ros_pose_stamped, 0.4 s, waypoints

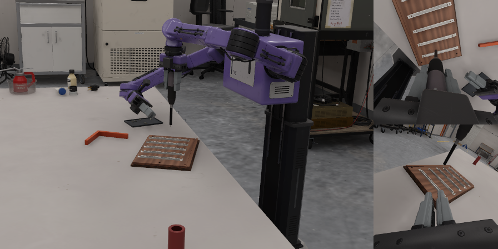R 461 -152 83, -17 95 -26, 76 30 57, 10. L 438 21 237, 1 0 -100, 57 -82 1, 32. Base. Camera 1130 1771 667, -38 -88 -29, -92 39 4
right_pose: {position: {x: 0.4614, y: -0.1523, z: 0.0828}, orientation: {x: -0.292, y: -0.738, z: -0.516, w: 0.322}}
right_gripper: {position: 0.0104}
left_pose: {position: {x: 0.4376, y: 0.0211, z: 0.2370}, orientation: {x: 0.954, y: 0.299, z: 0.004, w: 0.003}}
left_gripper: {position: 0.0319}
base: {forward: 0.0000, left: 0.0000, turn_left: 0.000}

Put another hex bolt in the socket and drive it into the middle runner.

right_pose: {position: {x: 0.4599, y: -0.1906, z: 0.0738}, orientation: {x: 0.018, y: -0.884, z: -0.462, w: 0.074}}
left_pose: {position: {x: 0.4232, y: 0.1126, z: 0.2027}, orientation: {x: 0.954, y: 0.299, z: 0.001, w: 0.000}}
left_gripper: {position: 0.0219}
base: {forward: -0.0001, left: 0.0000, turn_left: 0.000}
